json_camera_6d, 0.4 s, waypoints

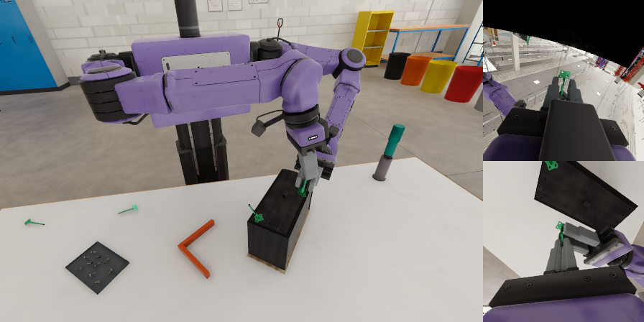R 154 24 495, 27 83 48, -12 -46 88, 4. L 152 50 518, -48 46 -75, 88 31 -37, 20. Base. Camera 1334, -4 -83 -56
{"right": {"position": [0.154, 0.024, 0.495], "rotation": [-0.954, 0.299, 0.025, -0.123, -0.465, 0.877], "gripper": 0.004}, "left": {"position": [0.152, 0.050, 0.518], "rotation": [-0.057, 0.833, 0.550, 0.876, 0.307, -0.373], "gripper": 0.020}, "base": [0.000, 0.000, 0.000]}

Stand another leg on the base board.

{"right": {"position": [0.154, 0.024, 0.495], "rotation": [-0.954, 0.300, 0.026, -0.122, -0.464, 0.877], "gripper": 0.000}, "left": {"position": [0.162, 0.041, 0.533], "rotation": [-0.057, 0.833, 0.551, 0.876, 0.307, -0.373], "gripper": 0.020}, "base": [0.000, 0.000, 0.000]}
